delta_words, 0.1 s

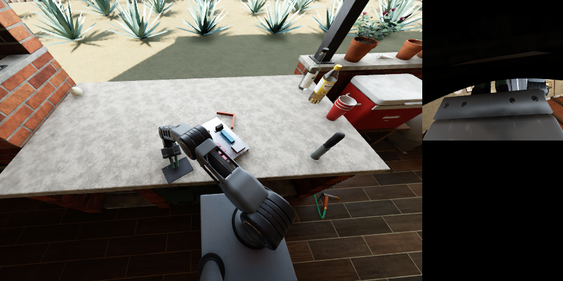R -192 691 335, 27 50 -82, 95 0 32, 12. Base. Head -4 54. Camera 716, 0 81 59, 100 0 0

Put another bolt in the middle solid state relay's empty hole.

R up 1 close 12 B500500500 E499500
